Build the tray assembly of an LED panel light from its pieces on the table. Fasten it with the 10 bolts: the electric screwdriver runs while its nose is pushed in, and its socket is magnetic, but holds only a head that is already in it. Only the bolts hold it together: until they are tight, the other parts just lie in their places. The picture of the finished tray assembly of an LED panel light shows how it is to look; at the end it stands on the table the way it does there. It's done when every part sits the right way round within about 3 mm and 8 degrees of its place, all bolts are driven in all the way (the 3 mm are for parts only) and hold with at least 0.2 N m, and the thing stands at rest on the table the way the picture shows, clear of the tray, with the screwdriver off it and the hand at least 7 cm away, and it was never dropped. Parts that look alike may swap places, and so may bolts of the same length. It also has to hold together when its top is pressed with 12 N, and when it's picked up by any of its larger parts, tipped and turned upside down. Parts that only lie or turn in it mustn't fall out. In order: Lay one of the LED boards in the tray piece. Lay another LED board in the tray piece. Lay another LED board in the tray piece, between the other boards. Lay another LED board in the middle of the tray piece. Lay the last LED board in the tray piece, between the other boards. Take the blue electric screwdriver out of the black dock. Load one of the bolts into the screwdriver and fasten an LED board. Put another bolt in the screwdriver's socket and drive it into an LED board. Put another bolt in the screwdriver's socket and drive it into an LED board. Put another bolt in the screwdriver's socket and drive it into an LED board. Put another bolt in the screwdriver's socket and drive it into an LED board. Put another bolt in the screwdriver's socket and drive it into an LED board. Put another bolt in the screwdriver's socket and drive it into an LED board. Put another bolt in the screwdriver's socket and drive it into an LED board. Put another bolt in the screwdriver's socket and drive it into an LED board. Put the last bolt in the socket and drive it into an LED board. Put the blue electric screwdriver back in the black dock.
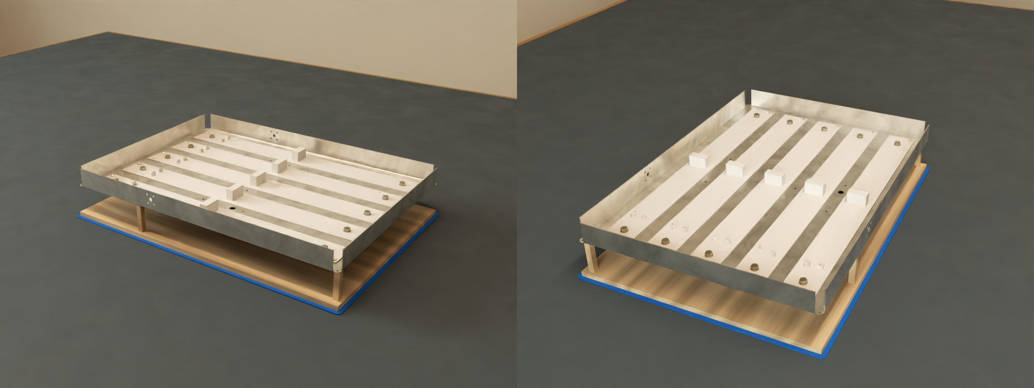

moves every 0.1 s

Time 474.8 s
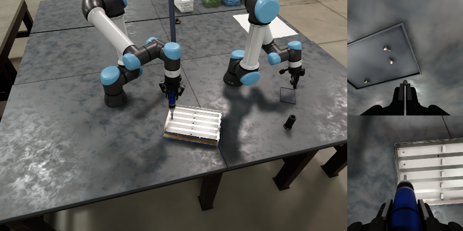C548 R503709476499600499596501472038 L709751545530592476562500579002

R499504500
hold
R500505501 L500498500
L500492499
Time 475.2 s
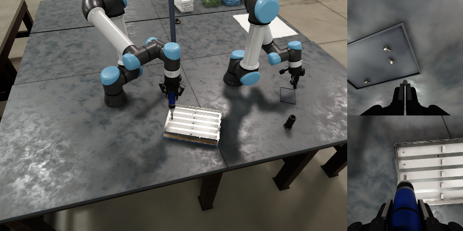C548 R503709476499600499596500472038 L709751545530592476562500579002

L499483499
L497472497501500501500
L492466493501500503500
L481470484502499507500
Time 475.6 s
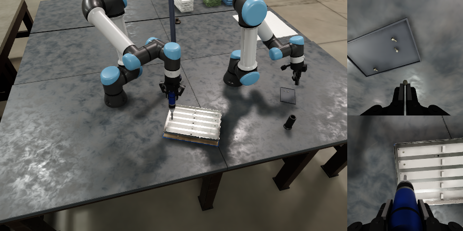C548 R503709476499600499596501472038 L707740543529593477561501579002

L470479474503498511500
L464491468505497513500
L461501466505497515500
L459505465505497515500
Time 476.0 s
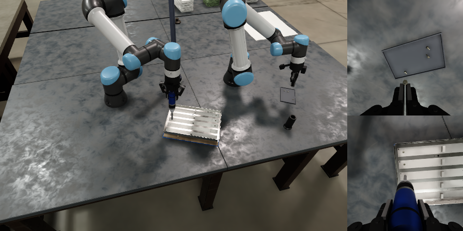C548 R503709476499600499596501472038 L693735531513598484557506582002

L459506466505497515500
L459506465505496515500
L459506464505496515500
L460506464505497514500
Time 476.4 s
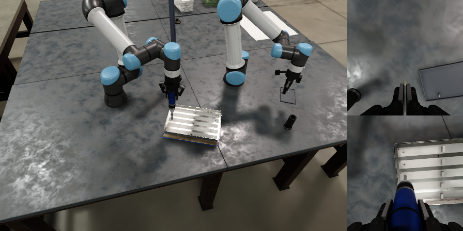C548 R503709476499600499596501472038 L675737516493599493551510585002

L461507465505497514500
L461507466505496515500
L458506465505496515500
L458506465506497514500
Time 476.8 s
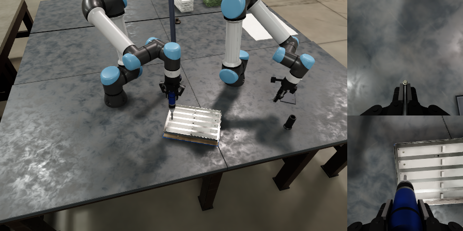C548 R503709476499600499596501472038 L659740502475597500545512589002

L458507465506497514500
L458508464506496515500
L459507464506496514500
L459506463507496514500
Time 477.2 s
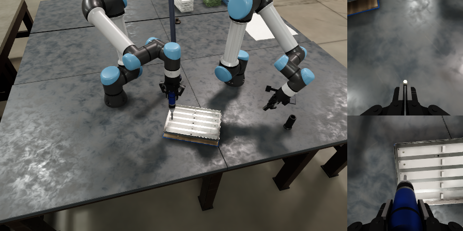C548 R503709476499600499596501472038 L639742485455589509538510592002

L460505464506496514500
L461505465506497514500
L461506465507497514500
L461507465508497514500
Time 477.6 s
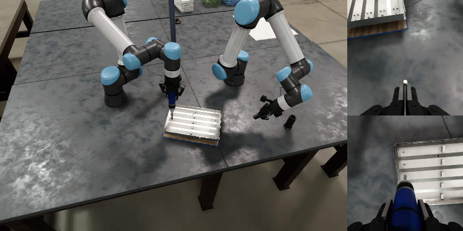C548 R503709476499600499596501472038 L621744470438577516532506594002

L464507467507497513500
L469506472506497511500
L474505477505497509500
L481503484503498507500
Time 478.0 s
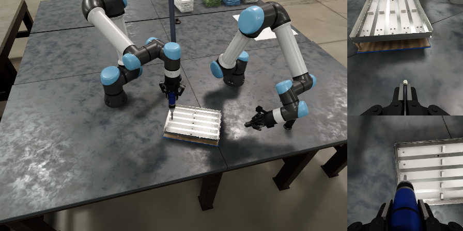C548 R503709476499600499596501472038 L607746458427565521529501596002

L487502490502499505500
L492501492501499503500
L495501495501499502500
hold
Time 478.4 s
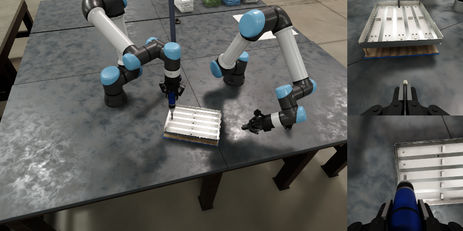C548 R503709476499600499596501472038 L603747454423560522527500596002

hold
hold
hold
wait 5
R499503500 L500498499
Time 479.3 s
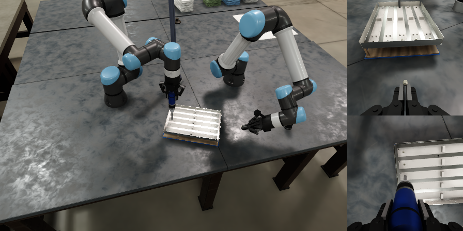C548 R503709476499600499596501472038 L603747454423560521527501596002

R499498501 L500490499
R500491501 L501480500
R500482501 L505469501
R502472500 L512465503
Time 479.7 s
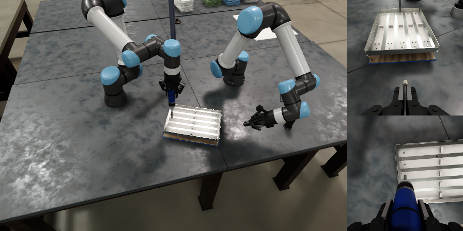C548 R503704476500600499596500472038 L605737454423561521527501596002

R505465498500501500500 L523471506
R510466497500503500500 L531480507
R521477495500506500500 L529491507
R533487493500510500500 L521498505
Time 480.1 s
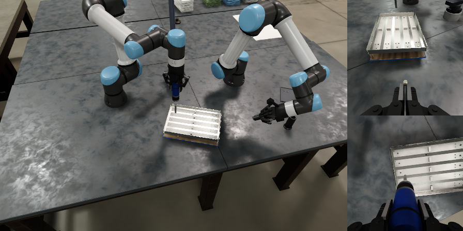C548 R508693475499600499595500467038 L615729457423561521527501596002

R541494491500513500500 L510501503
R546497489500514499500
R549499489500515499500
R551498490500516499500
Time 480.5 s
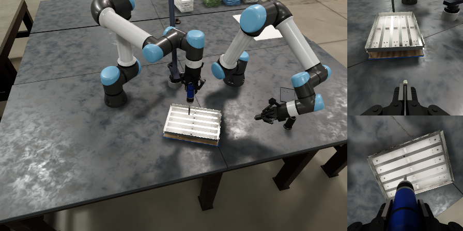C548 R527692470499600499586501448038 L618729458423560521527500596002

R552496490500516499500
R551494489500516499500
R551495490500515499500
R551496491500515499500
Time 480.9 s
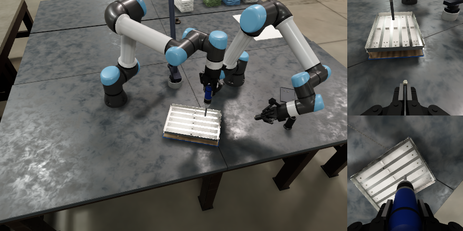C548 R552690465498600499569500427038 L618729458423560521527500596002

R552497490500516499500
R550498489500516499500
R550498488500515500500
R552497488500515500500
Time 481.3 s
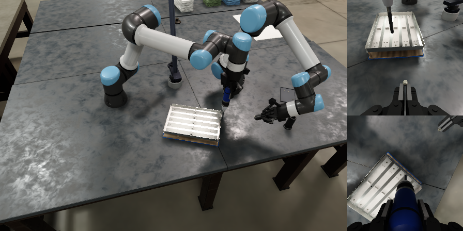C548 R572689461498600499552501415038 L618729458423560521527500596002

R551497489500515499500
R549498489500515499500
R544499491500513499500
R534501493500510499500
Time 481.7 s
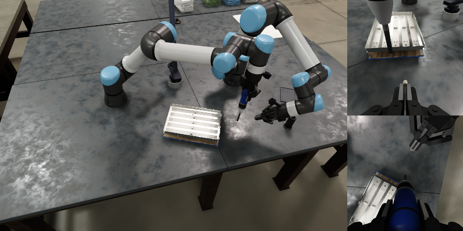C548 R595689456498600499530500405038 L618729458423560521527500596002

R524506496500507499500
R515511498500505500500
R508511500
R502509500
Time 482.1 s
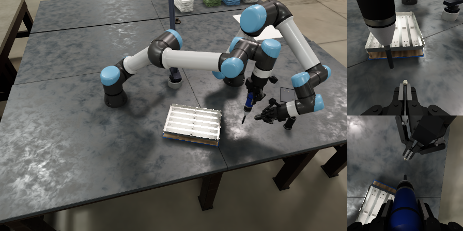C548 R600694455497600500524500403038 L618729458423560521527501596002

R500505500
R500502500
hold
R500499500
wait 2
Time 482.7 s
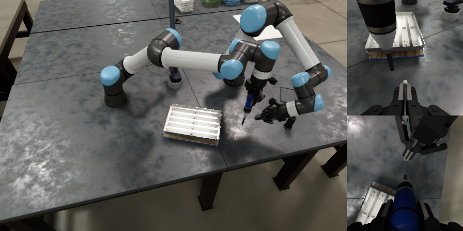C548 R600695455498600499525500403038 L618729458423560521527500596002

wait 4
R500498500 L499501500
R499493501 L495506499
R499486501 L490512497
R498476502 L483519496
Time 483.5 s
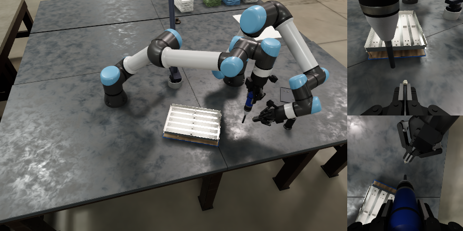C548 R600691456498600499525500403038 L615733457423560522527500596002

R495471503 L477525496
R489468510 L476525495
R482470518 L479522495
R475477524 L485517496
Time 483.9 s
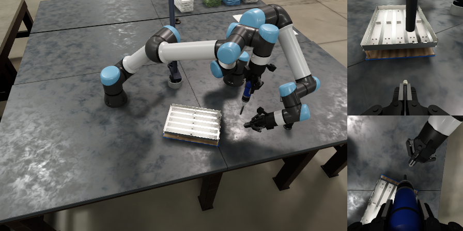C548 R594678461498600499525500403038 L605744455423560522528500596002

R471488525 L490511497
R472495524 L494507498
R476497522 L496505499
R481498518
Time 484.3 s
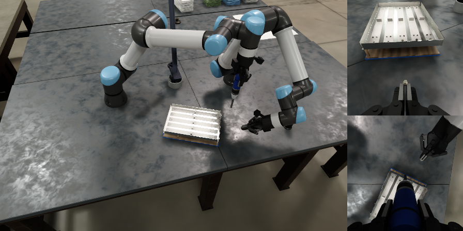C548 R583677471498600499525500403038 L603747454423560522527500596002

R486498512
R492499506
hold
hold
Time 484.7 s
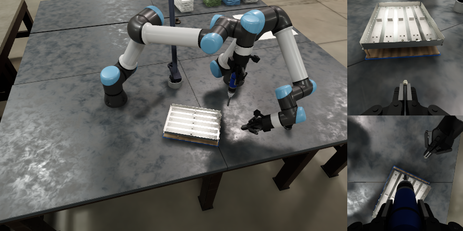C548 R580677474498600499525500403038 L603747454423560521527500596002

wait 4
R501500499
R506504496
R510508492
R513513488
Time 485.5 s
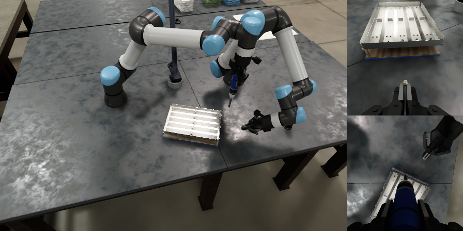C548 R582679472497600499525500403038 L603747454423560521527500596002

R515514486
R515515486
R515515486
R515515486
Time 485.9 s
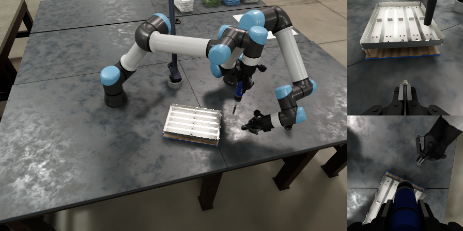C548 R589686466497600499525500403038 L603747454423560521527500596002

R515514486
R516514486
R515514486
R514514487
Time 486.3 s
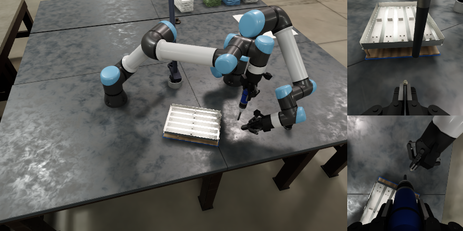C548 R595692460497600499525500403038 L603747454423560521527500596002

R513513488
R509510492
R506508495
R503505498
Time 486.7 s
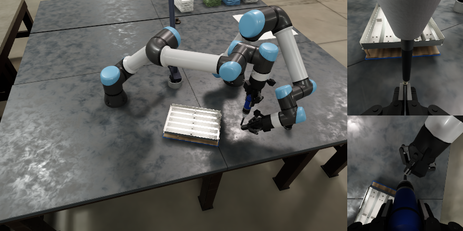C548 R599698456497600499525500403038 L603747454423560521527500596002

R500504500 L500499499
R500500500
hold
R500500500 L500500500
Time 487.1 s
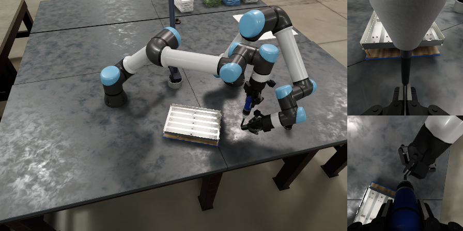C548 R600699455497600499525500403038 L603746454423560522527500596002

hold
hold
hold
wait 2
R500499501500495500500
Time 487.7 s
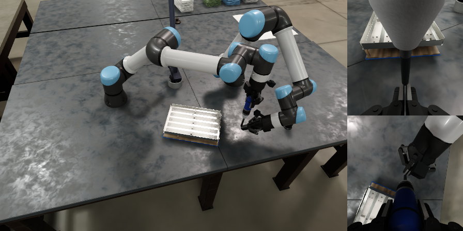C548 R600699455497600499525500403038 L603746454423560521527500596002

R500499501500489500500
R499499501501481500500
R499499500501474500500
R499499500501471500500
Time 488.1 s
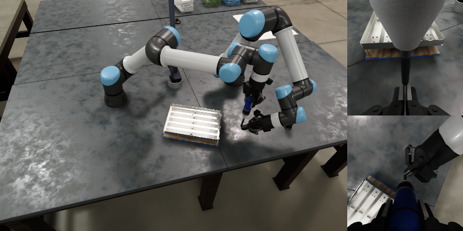C548 R600699456498600498550500413038 L603746454423560521527500596002

R499499500501471500500
R499499500501470500500
R499499500501470500500
R499498500501470500500
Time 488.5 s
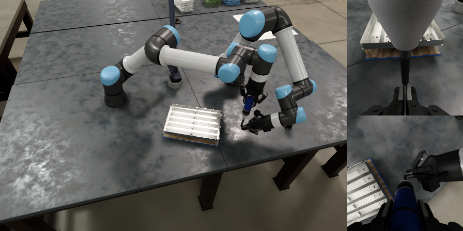C548 R599700455499600499583500444038 L603746454423560521527500596002

R499498500500473500500
R499499501500483500500
R499500501
R500501500501504500500
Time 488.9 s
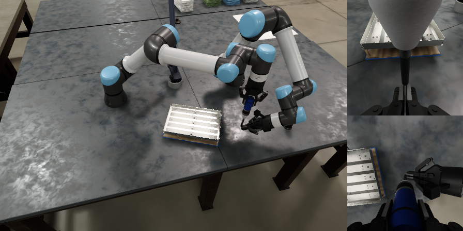C548 R599700455500600498595500467038 L603746454423560521527500596002

R500500500501508500500
R500499500501506500500
hold
hold
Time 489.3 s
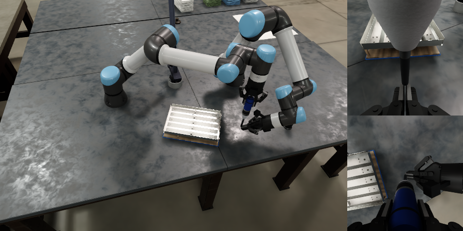C548 R599700455499600498592500460038 L603746454423560522527500596002

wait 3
L500501500500500500514
hold
hold
R500497500 L500500500500500500489
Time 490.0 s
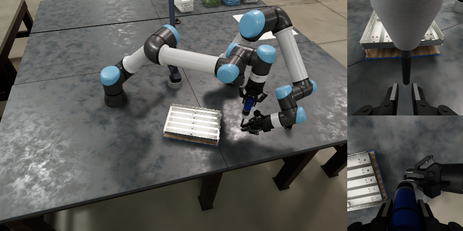C548 R599700455499600499592500460038 L603747454423560522527500596020

R500496500
R500494500
R500492500
R500490500
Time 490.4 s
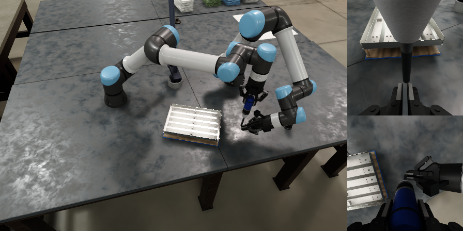C548 R599698455499600499592500460038 L603747454423560522527500596007

R500489500
R500490500
R500492500
R500495500
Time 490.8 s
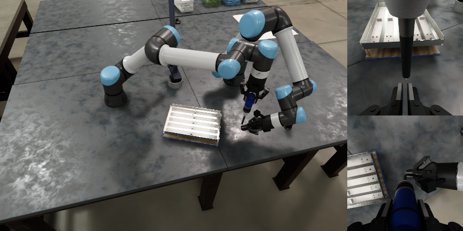C548 R599694455499600499592500460038 L603747454423560522527500596007

R500497500
hold
hold
hold
hold
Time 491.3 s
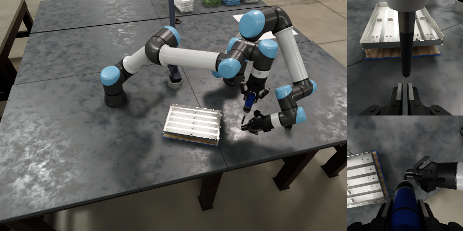C548 R599694455499600499592500460038 L603747454423560522527500596007

hold
hold
hold
hold
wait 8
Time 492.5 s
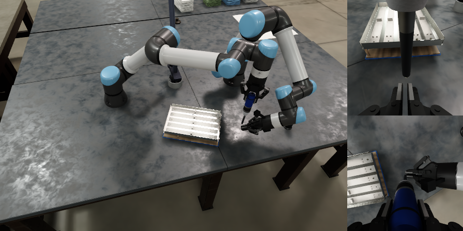C548 R599694455499600499592500460038 L603747454423560522527500596007

R499497500 L502500500500500500506
R495494500 L508500498
R489491500500499500500 L517499496
R480492499500498500500 L528499497500500499500
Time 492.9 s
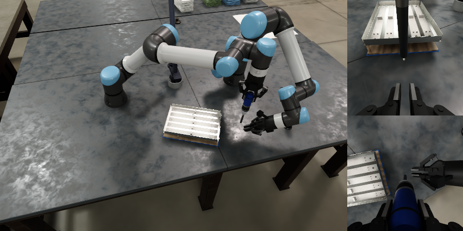C548 R597692455499600499592500461038 L606747453423560521527501596013

R470495498500497500500 L536499502500500496496
R460497497500496500500 L540500512499500492500
R453497498500495500500 L541500521497500487500
R450497499500495500500 L541500529497499484500
